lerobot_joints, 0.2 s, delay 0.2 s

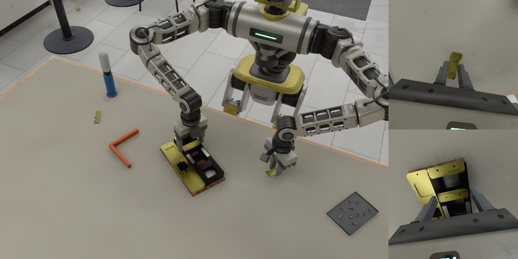R joints 87 37 -108 104 -98 71 11, 415 -138 809, 0 0 -100, -85 53 0, 80. L joints 92 45 -115 112 -98 68 33, 390 180 812, 0 1 -100, -59 -81 -1, 24. Torso joints 380. Base. Camera 1163 249 1799, -61 -30 -74, -45 89 0
{"right_j1.pos": 86.5, "right_j2.pos": 36.7, "right_j3.pos": -108.0, "right_j4.pos": 104.0, "right_j5.pos": -97.7, "right_j6.pos": 71.2, "right_j7.pos": 10.9, "right_grip.pos": 73, "left_j1.pos": 91.8, "left_j2.pos": 44.5, "left_j3.pos": -114.9, "left_j4.pos": 112.0, "left_j5.pos": -98.3, "left_j6.pos": 67.9, "left_j7.pos": 32.7, "left_grip.pos": 22, "t1.pos": 380.3, "forward.pos": 0.0, "left.pos": 0.0, "turn_left.pos": 0.0}

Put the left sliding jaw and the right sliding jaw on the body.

{"right_j1.pos": 87.4, "right_j2.pos": 41.2, "right_j3.pos": -104.6, "right_j4.pos": 106.9, "right_j5.pos": -93.9, "right_j6.pos": 68.9, "right_j7.pos": 5.9, "right_grip.pos": 78, "left_j1.pos": 93.2, "left_j2.pos": 43.4, "left_j3.pos": -110.5, "left_j4.pos": 112.7, "left_j5.pos": -93.2, "left_j6.pos": 68.5, "left_j7.pos": 39.6, "left_grip.pos": 0, "t1.pos": 390.2, "forward.pos": -0.1, "left.pos": 0.0, "turn_left.pos": 0.0}
